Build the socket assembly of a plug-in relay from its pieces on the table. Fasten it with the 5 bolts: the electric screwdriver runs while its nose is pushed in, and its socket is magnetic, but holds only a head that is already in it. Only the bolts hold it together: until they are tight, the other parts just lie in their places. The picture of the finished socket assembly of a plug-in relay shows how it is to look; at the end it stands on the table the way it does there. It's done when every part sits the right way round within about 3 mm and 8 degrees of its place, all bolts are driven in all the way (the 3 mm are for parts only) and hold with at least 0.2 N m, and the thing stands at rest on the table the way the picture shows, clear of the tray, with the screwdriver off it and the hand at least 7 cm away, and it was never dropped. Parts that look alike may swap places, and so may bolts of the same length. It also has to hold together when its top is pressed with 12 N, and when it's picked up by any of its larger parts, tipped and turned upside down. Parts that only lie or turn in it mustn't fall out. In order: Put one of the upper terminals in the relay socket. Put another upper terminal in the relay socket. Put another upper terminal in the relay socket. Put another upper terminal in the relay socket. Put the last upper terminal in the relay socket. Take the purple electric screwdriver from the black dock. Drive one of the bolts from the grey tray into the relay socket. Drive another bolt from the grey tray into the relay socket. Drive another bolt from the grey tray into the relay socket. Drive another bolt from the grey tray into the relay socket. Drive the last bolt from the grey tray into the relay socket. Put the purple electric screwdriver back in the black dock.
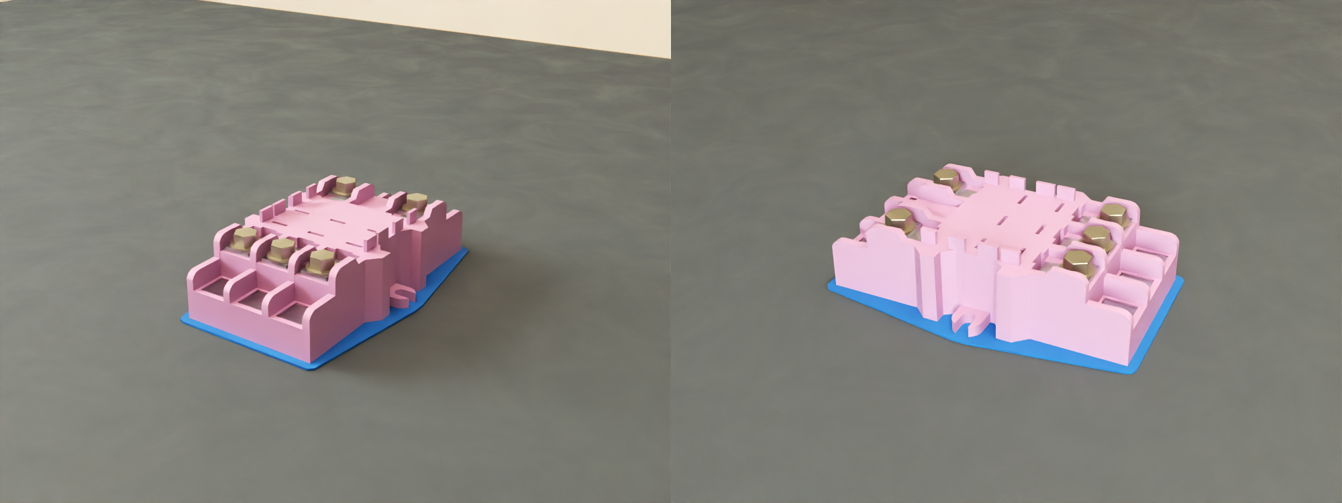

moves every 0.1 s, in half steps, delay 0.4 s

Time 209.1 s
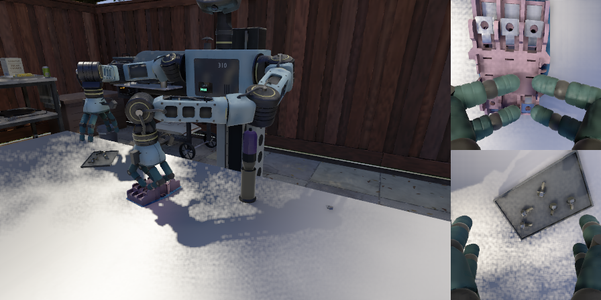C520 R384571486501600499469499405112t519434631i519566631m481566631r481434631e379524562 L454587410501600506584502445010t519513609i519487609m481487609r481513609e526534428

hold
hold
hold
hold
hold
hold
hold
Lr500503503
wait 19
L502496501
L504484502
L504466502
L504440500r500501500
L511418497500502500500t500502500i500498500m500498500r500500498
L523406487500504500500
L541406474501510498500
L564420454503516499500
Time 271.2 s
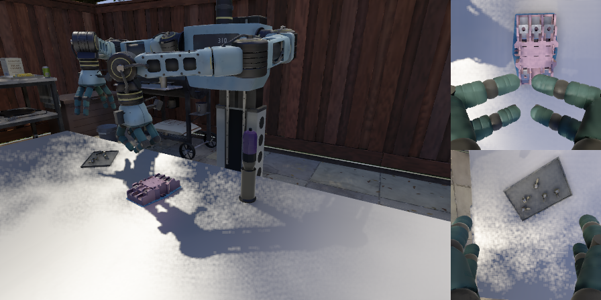C520 R384548486501600499469500405112t519434631i519566631m481566631r481434631e379501562 L446564415504600506579501439009t519513609i519487609m481487609r481513609e518504429

L492504577551466510500
L490506594560458515500
L493508605566454520500
L498508609568452526500
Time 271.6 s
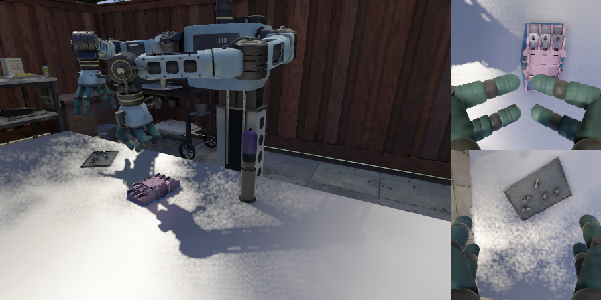C520 R384548486501600499469500405112t519434631i519566631m481566631r481434631e379501562 L445564420502599515583507445009t519513609i519487609m481487609r481513609e518505429

L503506607568450530500e597584500
L508504603566448534500
L518502592563444535500
L529502578561442534500
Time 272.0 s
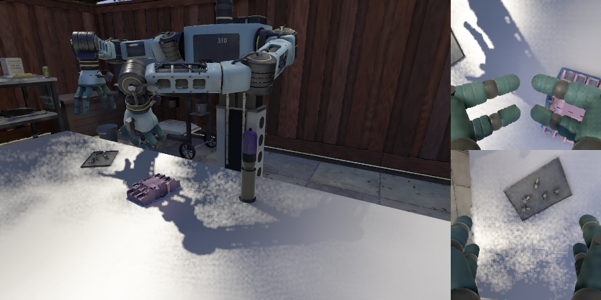C520 R384548486501600499469500405112t519434631i519566631m481566631r481434631e379501562 L443565437485588546591530473009t519513609i519487609m481487609r481513609e523513429

L542500558558438532500
L556498540553434532500
L570498525552432531500e657542574
L584498512549430532500
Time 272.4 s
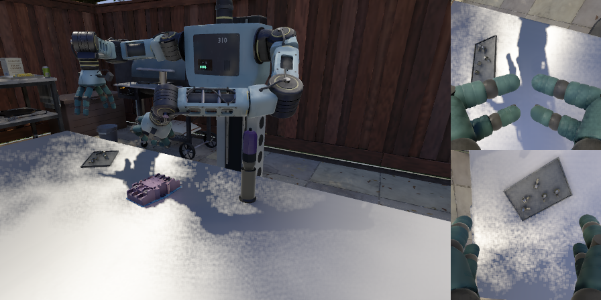C520 R384548486501600499469500405112t519434631i519566631m481566631r481434631e379501562 L443566454453560564585549516009t519513609i519487609m481487609r481513609e541528430

L599504499545430530500
L612508488540430527500
L623512480536434523500
L629512472532438521500e606498683
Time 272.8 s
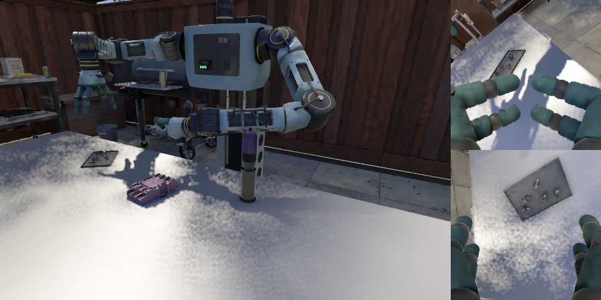C520 R384548486501600499469500405112t519434631i519566631m481566631r481434631e379501562 L450565461424533556564552556009t519513609i519487609m481487609r481513609e566539440

L627510464529446517500e575496687
L621508457525454513500e544494680
L615504447521462511500e519492656
L610500440520470508500e500494631
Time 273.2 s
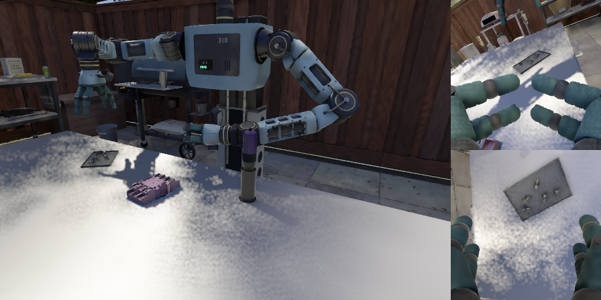C520 R385548486501600499469500405112t519434631i519566631m481566631r481434631e379501562 L467565459404509526527541587009t519513609i519487609m481487609r481513609e592541461

L610498435519476507500e491496601
L608494434517482506500e487498574
L605492432515486506500e482506552
L599490430516490504500e483510529
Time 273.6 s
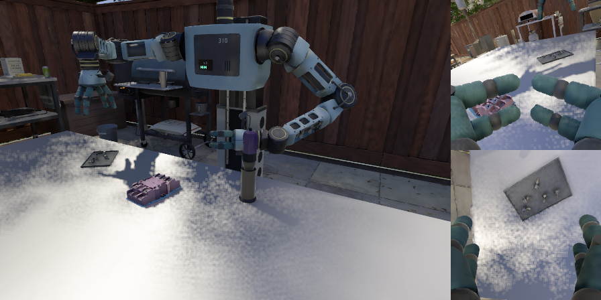C520 R385548486501600499469499405112t519434631i519566631m481566631r481434631e379501562 L490565450400498496496526596009t519513609i519487609m481487609r481513609e602539490

L594490427515494501500e484516510
L589488427513496500500
L584486424513498500500e498512470
L580486424512500499500e501510458
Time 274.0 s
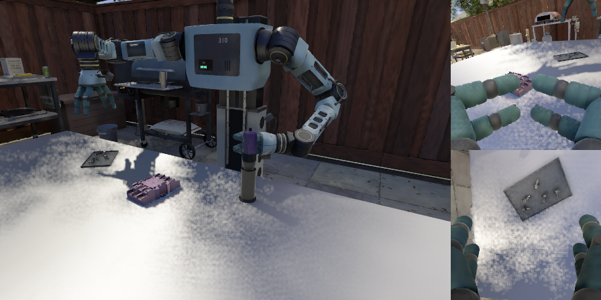C520 R385548486501600499469500405112t519434631i519566631m481566631r481434631e379501562 L508564438401496486485516598009t519513609i519487609m481487609r481513609e601538504

L575486428512502499500
L567488435510504498500
L553490449508504497500
L534492464
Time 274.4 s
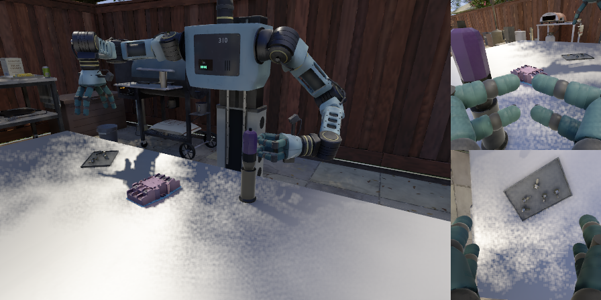C520 R385548486501600499469500405112t519434631i519566631m481566631r481434631e379501562 L522563427401498484484508598009t519513609i519487609m481487609r481513609e600540503

L519494481
hold
hold
L499500502
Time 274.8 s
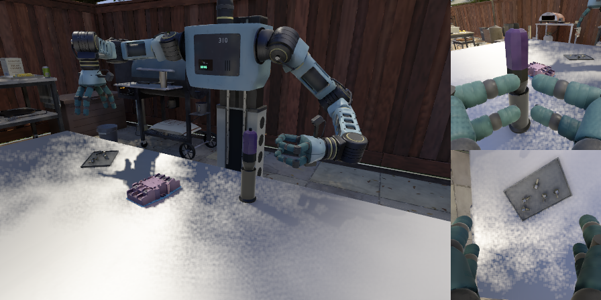C520 R385548486501600499469500405112t519434631i519566631m481566631r481434631e379501562 L534561415401500486486501599009t519513609i519487609m481487609r481513609e601540494

hold
hold
hold
hold
hold
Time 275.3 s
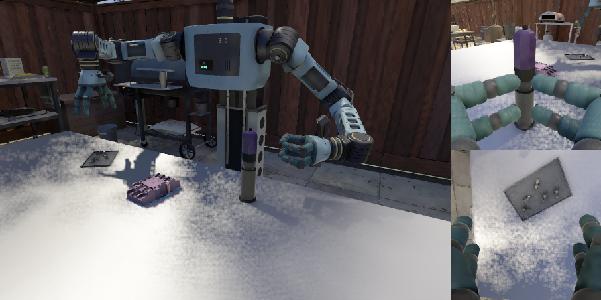C520 R385548486500600499469500405112t519434631i519566631m481566631r481434631e379501562 L536560413401500486486501599009t519513609i519487609m481487609r481513609e601540492

hold
hold
hold
hold
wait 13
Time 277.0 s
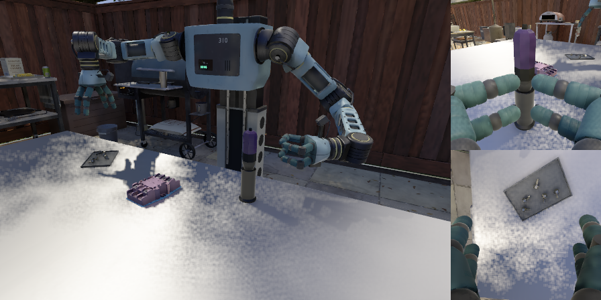C520 R385548486500600499469500405112t519434631i519566631m481566631r481434631e379501562 L536560413401500486486501599009t519513609i519487609m481487609r481513609e601540492

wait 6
Lt500501501i500499501m500499502r500501502
Lt500508509i500492509m500492510r500508510
Lt500525520i500474521m500474521r500526521
Lt500542520i500457520m500457520r500543520
Lt500542511i500460513m500460513r500540513
Li500469503m500470503r500531503
Lt500513499i500484499r500516499
hold
hold
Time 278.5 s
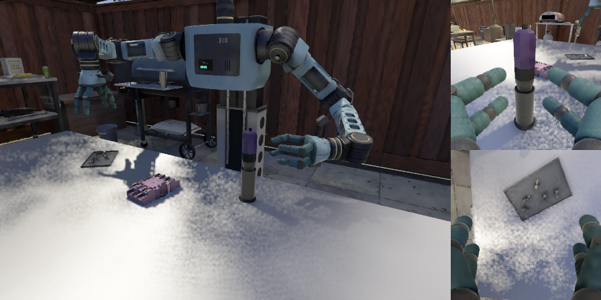C520 R385548486500600499469500405112t519434631i519566631m481566631r481434631e379501562 L536560413401500486486501599057t519538629i519464628m481464628r481535629e601540492

hold
hold
hold
hold
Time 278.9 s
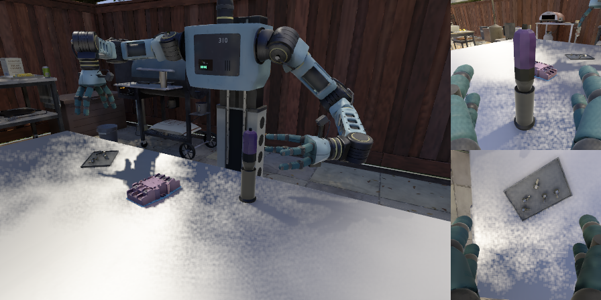C520 R385548486500600499469500405112t519434631i519566631m481566631r481434631e379501562 L536560413401500486486501599111t519566631i519434631m481434631r481565631e601540492

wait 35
L499498502t500494500i500506500m500506500r500495500
L487500500t500488500i500512500m500512500r500489500
L471500499i500511500m500511500r500489500
L454498497t500499500i500503500m500503500r500497500
L446494495500498500500t500498501i500505501m500505501r500495501
L443496493t500497501i500505501m500505501r500495501
L446498492t500496500
L452500493r500497500e494506481
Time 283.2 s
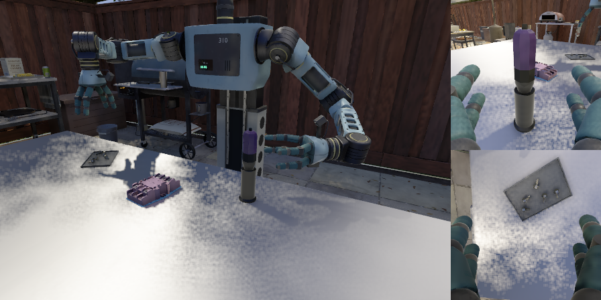C520 R385548486500600499469500405112t519434631i519566631m481566631r481434631e379501562 L534560412401500486486501599096t519556632i519444632m481444632r481557632e601540492

L460500495
L474500498t500499500i500502500m500502500r500499500
Lr500499500
Lt500498500
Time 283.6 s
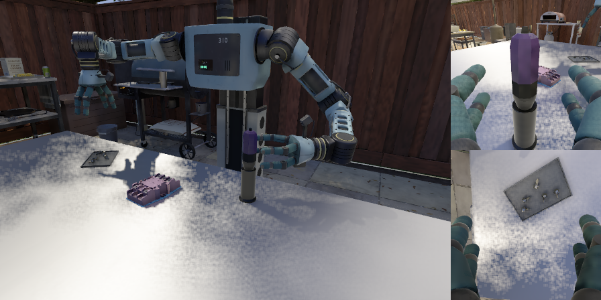C520 R385548486500600499469500405112t519434631i519566631m481566631r481434631e379501562 L524560411401500485485501599088t519554632i519449632m481449632r481552633e599543490

Li500502500m500501500r500498500
Lm500502500
Lt500502499i500496499m500496499r500503499
hold
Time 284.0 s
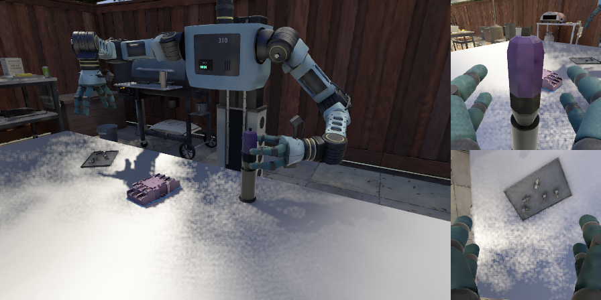C520 R385548486500600499469500405112t519434631i519566631m481566631r481434631e379501562 L518560410401500485485501599086t519552632i519450632m481450632r481550633e598543487

hold
Lr500502499
hold
hold
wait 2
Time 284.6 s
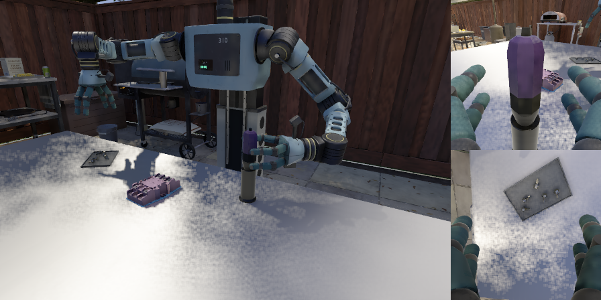C520 R385548486500600499469500405112t519434631i519566631m481566631r481434631e379501562 L518560410401500485485501599089t519553631i519448631m481447631r481553631e598543487

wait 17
L499498502501500498500
L497496501t500496500i500503500m500503500r500496500
L497496501501502498500t500495500i500504500m500504500r500495500
L497498501t500495500r500495500
Lt500495500i500504500m500504500r500495500
Lt500495500i500504500m500504500r500495500
Lt500495500i500504500m500504500r500495500
Lt500495500i500504500m500504500r500495500
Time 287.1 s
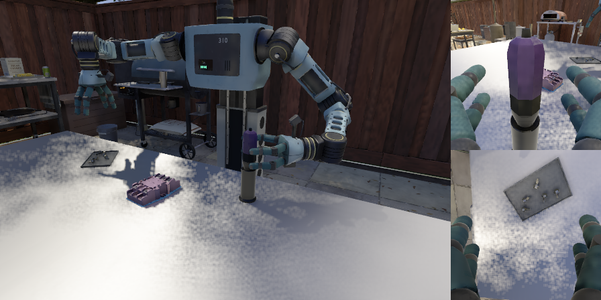C520 R385548486500600499469500405112t519434631i519566631m481566631r481434631e379501562 L518560410401501485485501599086t519551631i519449631m481448631r481551631e599543487

Lt500495500i500504500m500504500r500495500
Lt500495500i500504500m500504500r500495500
Lt500495500i500504500m500504500r500495500
Lt500495500i500504500m500504500r500495500
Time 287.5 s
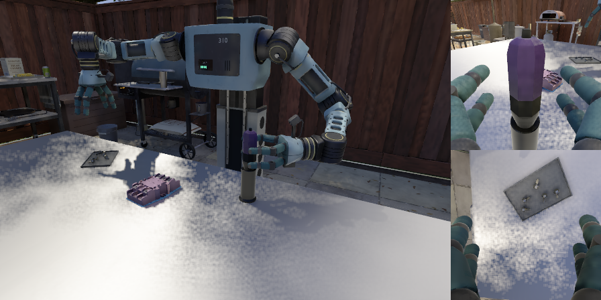C520 R385548486500600499469500405112t519434631i519566631m481566631r481434631e379501562 L518560410401502486486500599074t519544631i519454631m481453631r481545631e599543487

Lt500495500i500504500m500504500r500495500
Lt500495500i500505500m500505500r500495500
Lt500495500i500505500m500505500r500495500
Lt500495500i500505500m500505500r500495500
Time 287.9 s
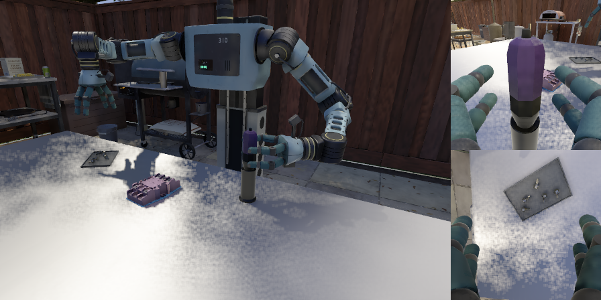C520 R385548486500600499469500405112t519434631i519566631m481566631r481434631e379501562 L518560410401502486486500599065t519539631i519457631m481457631r481540631e599543487

Lt500495500i500505500m500505500r500495500
Lt500495500i500505500m500505500r500495500
Lt500495500i500505500m500505500r500495500
Lt500495500i500505500m500505500r500495500
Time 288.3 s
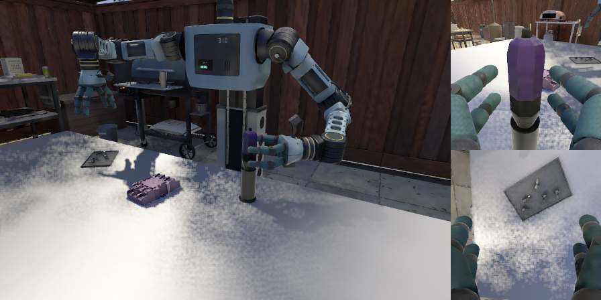C520 R385548486500600499469500405112t519434631i519566631m481566631r481434631e379501562 L518560410401502486486500599053t519532631i519463631m481463631r481534631e599543487

Lt500495500i500505500m500505500r500495500
Lt500495500i500506500m500506500r500495500
Lt500501500i500506500m500506500r500495500
Lt500501500i500506500m500506500r500495500
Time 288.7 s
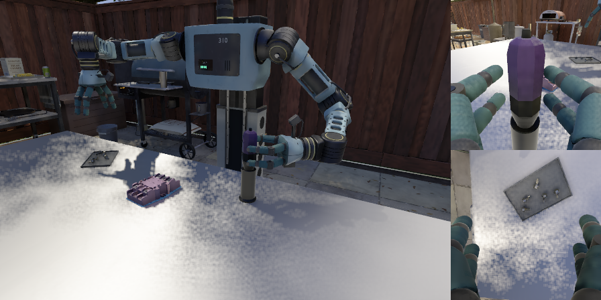C520 R385548486500600499469500405112t519434631i519566631m481566631r481434631e379501562 L518560410401502486486500599042t519527631i519468631m481467631r481529631e599543487

Li500500499m500506500r500499500
Lt500490497i500512496m500512496r500488496
Lt500480493i500527489m500527489r500472488
Lt500472487i500540479m500539478r500460477
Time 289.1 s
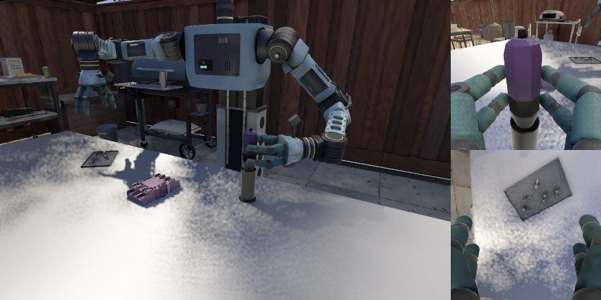C520 R385548486500600499469500405112t519434631i519566631m481566631r481434631e379501562 L518560410401501486486500599032t519522631i519474632m481474632r481523631e599543487

Lm500539478
hold
Lr500462478
hold
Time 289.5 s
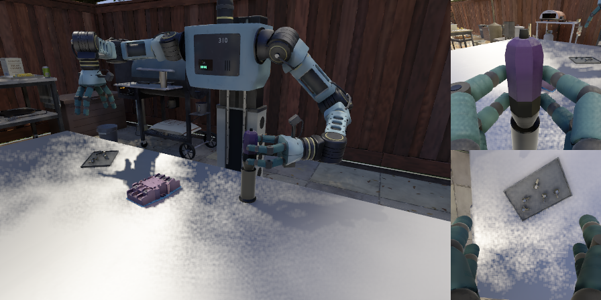C520 R385548486501600499469500405112t519434631i519566631m481566631r481434631e379501562 L518560410401502486486500599028t519521630i519476631m481477631r481521631e599543487

hold
hold
Lt500475488
hold
hold
hold
hold
hold
hold
hold
hold
hold
hold
hold
hold
hold
Lt500475489
hold
hold
hold
hold
hold
hold
hold
hold
hold
hold
hold
hold
Lm500539477
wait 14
L502496501
L502490501
L503476499t500476489
L503456499
L503438499498500499500
L500424500
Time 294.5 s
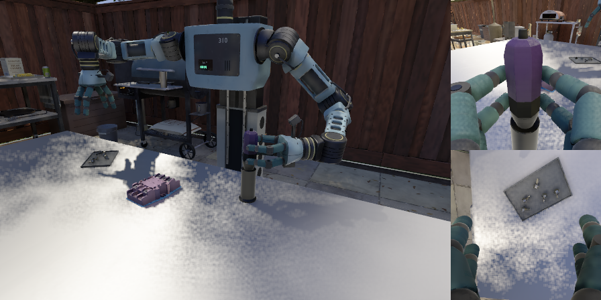C520 R385548486501600499469500405112t519434631i519566631m481566631r481434631e379501562 L518560410401502486486500599027t519520630i519476631m481477631r481521631e599543487

L498414499
L498412499e522472491
L501414498
L502424501
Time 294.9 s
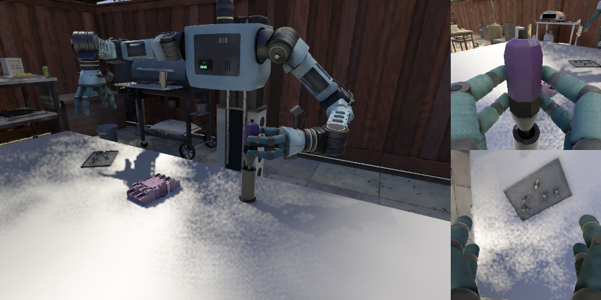C520 R385548486500600499469500405112t519434631i519566631m481566631r481434631e379501562 L518553409401502486486501599027t519520630i519476631m481477631r481520631e600541487

L503434504
L502448505
L504462506
L502476505
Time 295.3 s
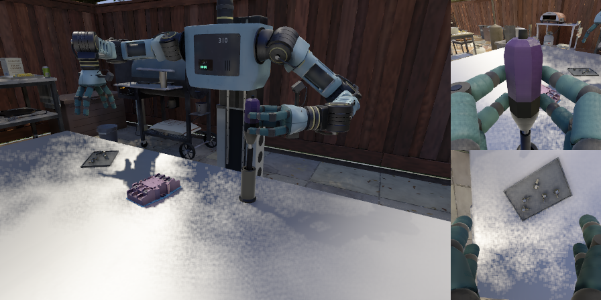C520 R385548486501600499469500405112t519434631i519566631m481566631r481434631e379501562 L518538409401503486486501599027t519520630i519476631m481477631r481520631e604536485

hold
Lr500462477
hold
hold
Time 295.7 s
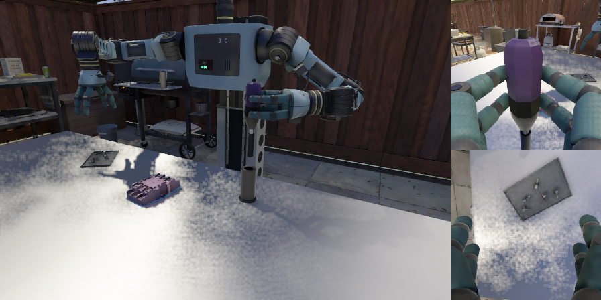C520 R385548486500600499469500405112t519434631i519566631m481566631r481434631e379501562 L518530409401502486486501599027t519520630i519476631m481477631r481520631e606534485

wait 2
B500493500
Lt500476490 B500481500
B500466499
B500453499
B500444499
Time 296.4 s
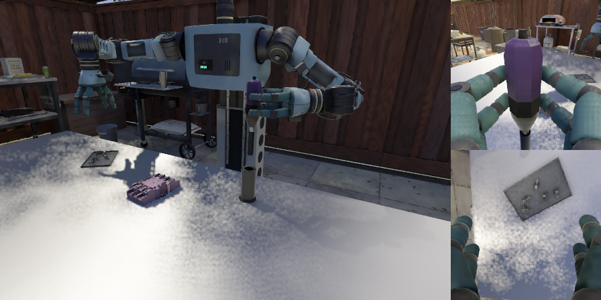C520 R385548486500600499469500405112t519434631i519566631m481566631r481434631e379501562 L518529409401502486486501599027t519520630i519476631m481477631r481520630e606534485

B500440499
B500440499
B500444499
B500453499
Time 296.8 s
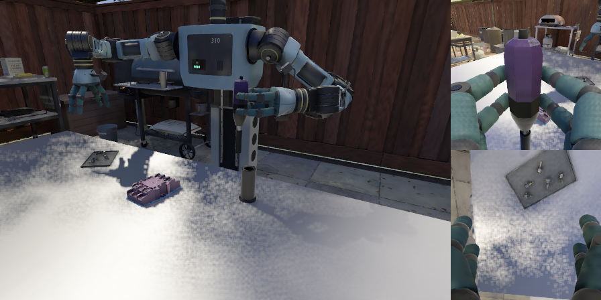C520 R374548491500600500469500405112t519434631i519566631m481566631r481434631e369501568 L508529415401502486486501599027t519520630i519476631m481477631r481520630e595534491

B500465499
B501479500
hold
hold
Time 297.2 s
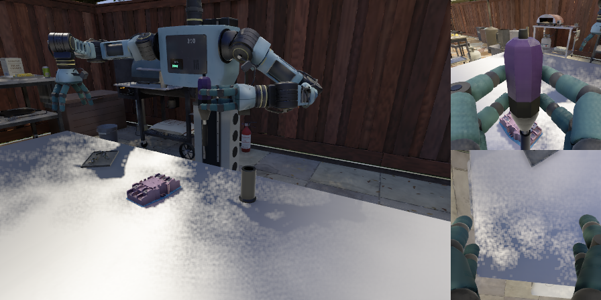C520 R352548504501600499468500405112t519434631i519566631m481566631r481434631e347501580 L485529427401502486486501599027t519520630i519476631m481477631r481520630e574534502

hold
hold
hold
hold
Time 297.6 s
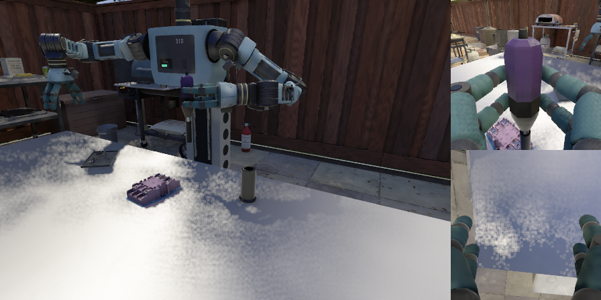C520 R343548509501600499468499405112t519434631i519566631m481566631r481434631e338501585 L476528432401502486486501599027t519520630i519476631m481477631r481520630e565534507

hold
hold
hold
hold
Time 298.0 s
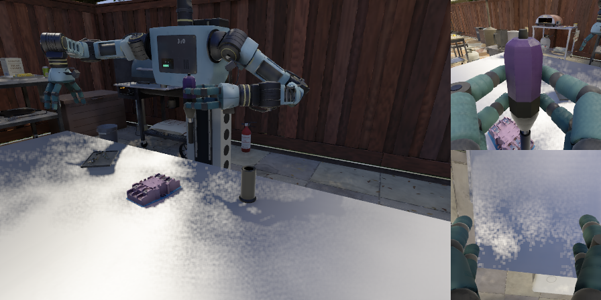C520 R344548508500600499468500405112t519434631i519566631m481566631r481434631e339501585 L477529431401502486486501599027t519520630i519476631m481477631r481520630e565534507

hold
hold
hold
hold
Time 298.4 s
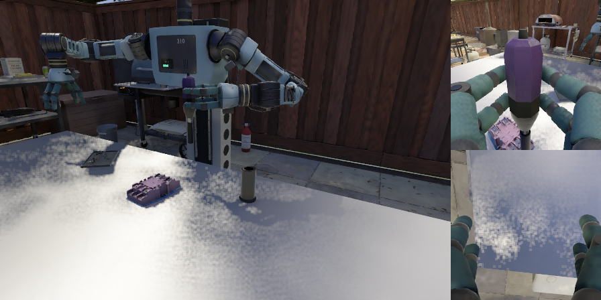C520 R344548509500600499468500405112t519434631i519566631m481566631r481434631e339501585 L477529432401502486486501599027t519520630i519476631m481477631r481520630e565534507

hold
hold
hold
Lm500540476
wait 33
Lt500477490
hold
hold
hold
hold
hold
R502500501t500507500i500493500m500493500r500507500
R507506495498498499500t500512500i500488500m500488500r500512500
R516514486499496497500t500511500i500489500m500489500r500511500
R526524475498492495500t500511500i500489500m500489500r500511500
R537532467498490495500t500511500i500489500m500489500r500511500 Lt500477491
R549544453497486492500t500511495i500489497m500489497r500511497
R558554440497484489500t500511488i500489491m500489491r500511491
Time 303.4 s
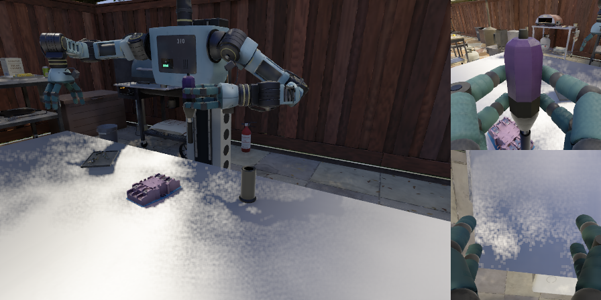C520 R344548508501600499468499405103t519441631i519560632m481560632r481440632e338501585 L477529432401502486486501599027t519520630i519476631m481477631r481520630e565534507

R565562430496480487500t500516482i500486485m500486485r500514485 Lt500476490i501538480
R569566427496480487500t500514485i500485483m500485483r500515483
R570568430496480487500t500510490i500488487m500488487r500512487
R570568430496480487500t500509495i500491491m500491491r500509491
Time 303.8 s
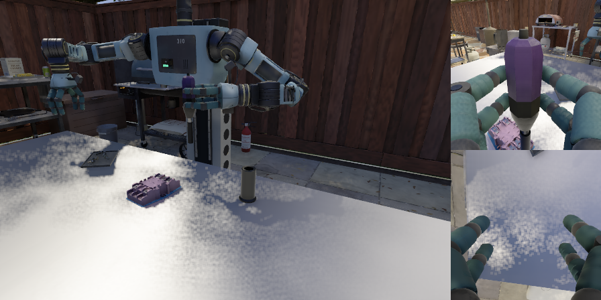C520 R350554503504600499474500403075t519455630i519546631m481546631r481454631e338505579 L477529432401502486486501599027t519520630i519477631m481477631r481520630e565534507

R569566432496478487500t500509497i500492495m500492495r500508495
R569566432497480487500t500509498i500492497m500492497r500508497
R565562435497480489500t500506499i500491498m500491498r500509498
R561558439497482489500t500505500i500489499m500489499r500511499e533530432
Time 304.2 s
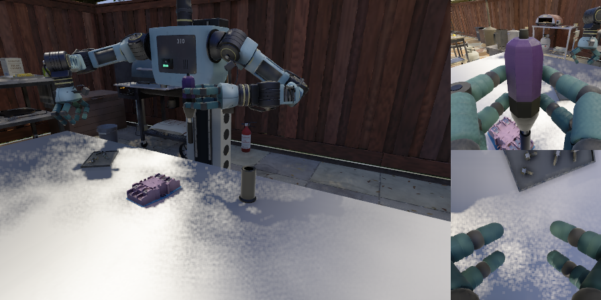C520 R361565490512599499485500401040t519473612i519529614m481529614r481471614e339513566 L477529431401502486486501599027t519520630i519477631m481477631r481520630e565534507

R553554446496484491500t500505500i500495500m500495500r500505500
R546550454497486492500t500504500i500495500m500495500r500505500
R537546463496490494500t500502499i500497499m500497499r500503499
R531542471498492495500t500504497i500492495m500492495r500508495
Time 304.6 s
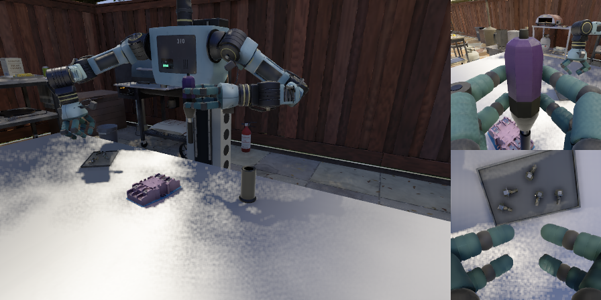C520 R373577478520598500498501400021t519483609i519520609m481520609r481480609e344522552 L477529431401502486486501599027t519520630i519477631m481477631r481520630e565534507

R523538482t500507495i500489492m500489492r500511492 Lm500540475
R516530490499496497500t500506497i500492495m500492495r500508495
R507520499t500497503i500504504m500504504r500496504
hold
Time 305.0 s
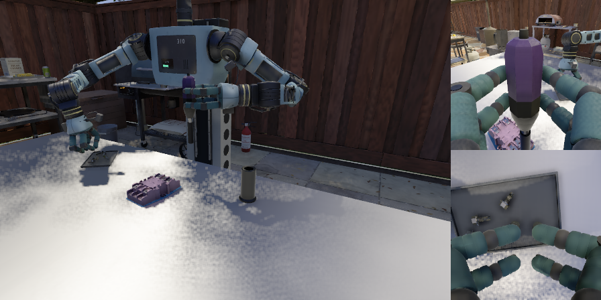C520 R382586469525597502507500400009t519488609i519513609m481513609r481487609e350526542 L477529431401502486486501599027t519520630i519477631m481477631r481520630e565534507

hold
hold
hold
hold
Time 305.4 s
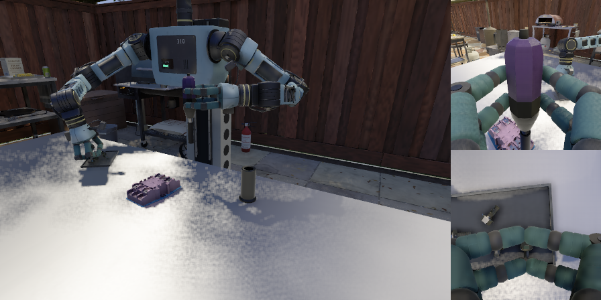C520 R386592466527596503509500400000t519492606i519506605m481507605r481493605e354528539 L477529431401502486486501599027t519520630i519477631m481477631r481521630e565534507

hold
R501498503
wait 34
R499500502
R499504502
R499506502500502500500
R500510504
R500508504
hold
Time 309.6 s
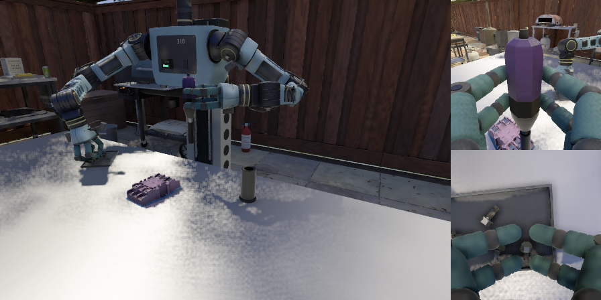C520 R386592466527596502509500400007t519488609i519511609m481511609r481489609e354529539 L477529431401502486486501599027t519520630i519477631m481477631r481521630e565534507

hold
hold
hold
hold
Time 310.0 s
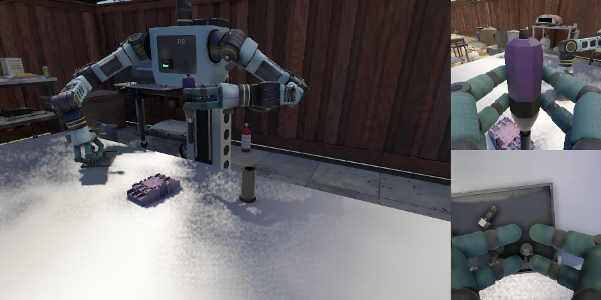C520 R386594466527596502509500400007t519488609i519511609m481511609r481489609e354529539 L477529431401502486486501599027t519520630i519477631m481477631r481521630e565534507

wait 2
R501500503
R502500501
hold
Rt500505500i500495500m500495500r500505500
hold
Rt500505500i500495500m500495500r500505500
Rt500500499i500500499m500499500r500501500
Rt500501499i500498498m500498498r500502498
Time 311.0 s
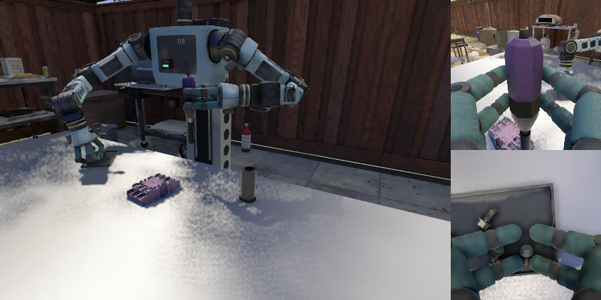C520 R386594466527596502508500400007t519488609i519511609m481511609r481489609e354529539 L477529431401502486486501599027t519520630i519477631m481477631r481521630e565534507

Rt500501498i500497497m500497497r500503497
hold
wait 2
Lr501461476
hold
